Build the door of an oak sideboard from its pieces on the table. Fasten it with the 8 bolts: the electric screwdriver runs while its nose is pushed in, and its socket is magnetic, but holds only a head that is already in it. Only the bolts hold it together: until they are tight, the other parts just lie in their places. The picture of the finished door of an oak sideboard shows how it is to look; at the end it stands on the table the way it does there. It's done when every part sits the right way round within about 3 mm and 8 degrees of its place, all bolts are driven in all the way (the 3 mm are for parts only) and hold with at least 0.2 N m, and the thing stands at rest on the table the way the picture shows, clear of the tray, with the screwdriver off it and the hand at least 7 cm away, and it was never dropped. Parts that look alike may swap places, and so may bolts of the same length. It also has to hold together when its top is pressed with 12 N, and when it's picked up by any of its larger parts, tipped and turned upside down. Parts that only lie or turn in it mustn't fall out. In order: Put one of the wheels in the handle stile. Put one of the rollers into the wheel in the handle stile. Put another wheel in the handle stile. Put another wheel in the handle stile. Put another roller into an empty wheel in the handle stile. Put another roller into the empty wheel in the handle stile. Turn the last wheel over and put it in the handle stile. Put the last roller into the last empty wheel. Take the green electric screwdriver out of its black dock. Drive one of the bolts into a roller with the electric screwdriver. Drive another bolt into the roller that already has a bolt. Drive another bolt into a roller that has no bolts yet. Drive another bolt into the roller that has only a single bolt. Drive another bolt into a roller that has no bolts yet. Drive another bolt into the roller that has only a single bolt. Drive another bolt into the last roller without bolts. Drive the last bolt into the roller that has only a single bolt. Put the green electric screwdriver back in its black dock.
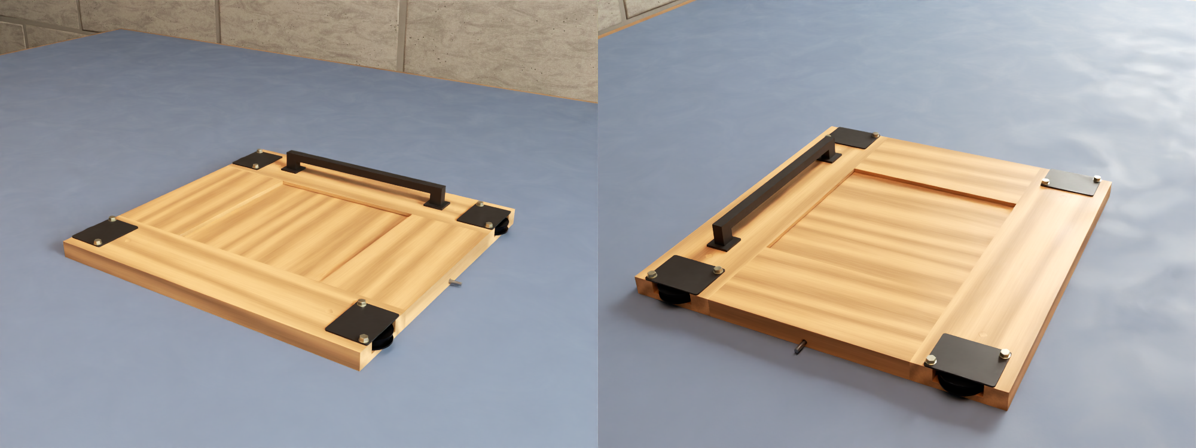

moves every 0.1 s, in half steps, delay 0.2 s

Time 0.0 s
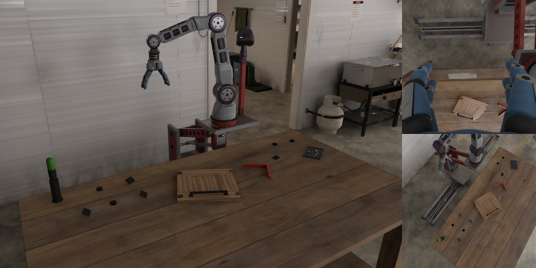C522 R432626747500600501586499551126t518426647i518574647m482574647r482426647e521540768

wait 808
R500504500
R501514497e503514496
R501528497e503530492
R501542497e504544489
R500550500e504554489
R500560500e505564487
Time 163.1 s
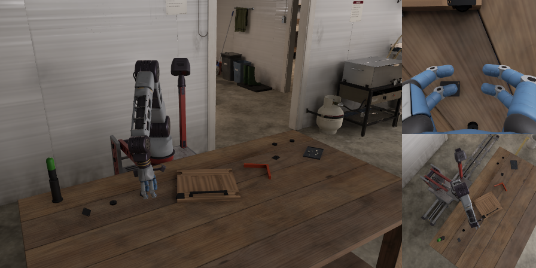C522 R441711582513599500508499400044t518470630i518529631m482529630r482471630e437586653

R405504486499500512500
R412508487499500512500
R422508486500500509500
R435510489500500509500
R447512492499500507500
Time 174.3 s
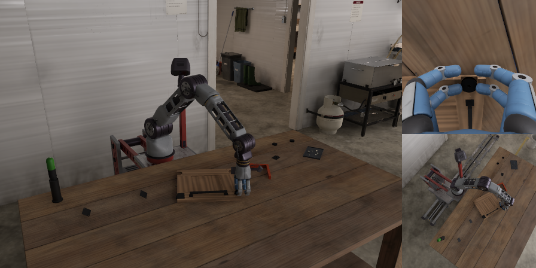C522 R547715592500600500508500400019t518481629i518516629m482519630r482480630e491604651

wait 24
R497500499
R497502499
hold
R499504498
R499504498
R500506500
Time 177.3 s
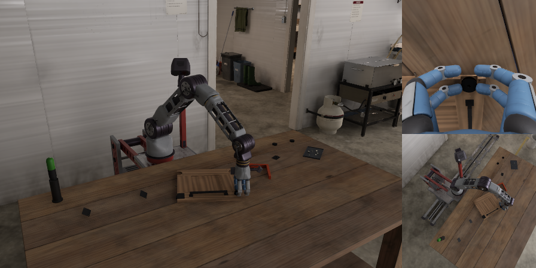C522 R547715592500600500508500400019t518481629i518516629m482519630r482480630e491604651

R501506502
R500506500
R500502500
hold
hold
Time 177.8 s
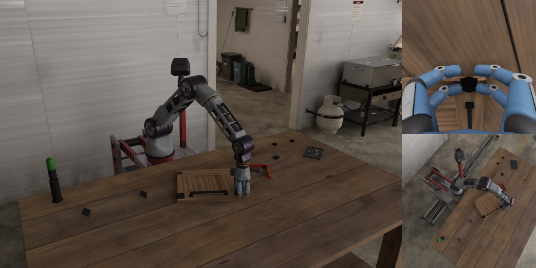C522 R547717592500600500508500400019t518481629i518516629m482519630r482480630e492605651

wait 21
Ri500501500
Rt500498500i500504501m500500499r500500499
Rt500495501i500508502m500504500r500496500
Rt500494501i500509502m500507501r500494501
Rm500507501
Rm500504501
Rm500501500
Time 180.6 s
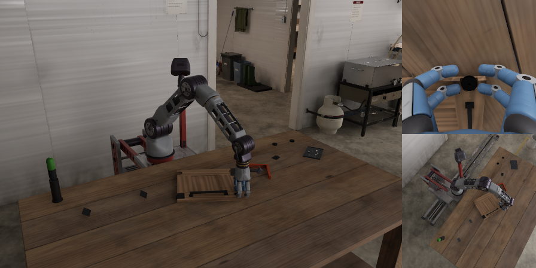C522 R547717592500600500508500400032t518476630i518524630m482524630r482476630e492605651

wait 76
R500498500
R500490500
R503482505
R508480516
R515484531t500497500i500502500m500502500r500498500
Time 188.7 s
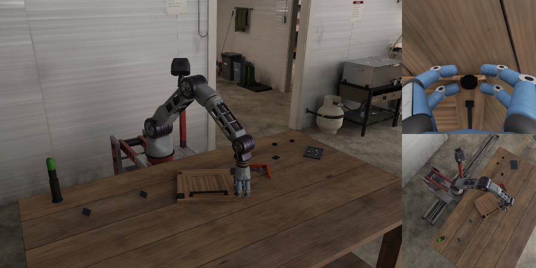C522 R547715592500600500508500400035t518474630i518526631m482526631r482474631e491605651

R524488551i500503500m500503500r500497500
R533492569
R540492583
R544494592500502500500
R545494594
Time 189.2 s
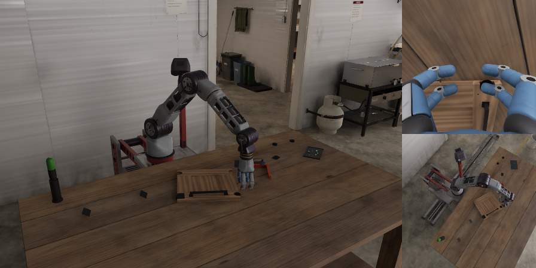C522 R553712604500600500508500400041t518472630i518529631m482529631r482472631e492601657

R545498594
R544498592
R544498592
R546498591
R547498593
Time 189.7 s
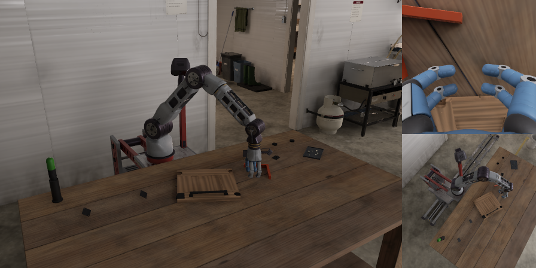C522 R564711627500600500507500400041t518471630i518529631m482529631r482471631e497597670

R545496594
R543498595
R544500597
R545500598
R545498598
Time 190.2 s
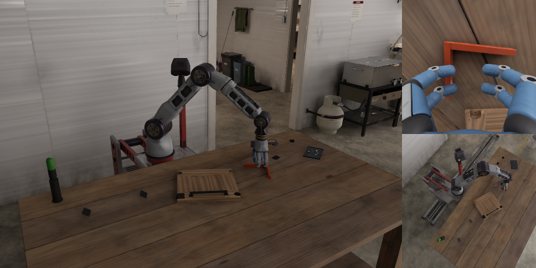C522 R578710655500600499507499400041t518471630i518529631m482529631r482471631e503597682

R546498596
R546498596
R545500594
R545502594
R544506592
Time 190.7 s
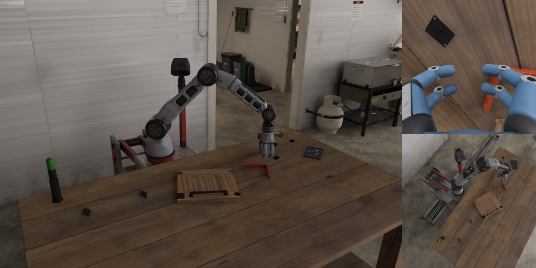C522 R591710681500600499507499400041t518471630i518529631m482529631r482471631e509599694

R542508593
R540506594
R543506595
R542506593
R541506591
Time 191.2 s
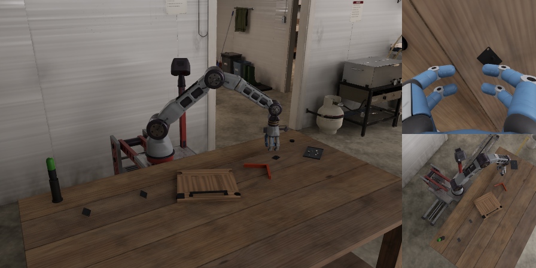C522 R603711706500600499507499400041t518471630i518529631m482529631r482471631e517606706

R540508589
R539510581
R534510572
R528510560
R522512545
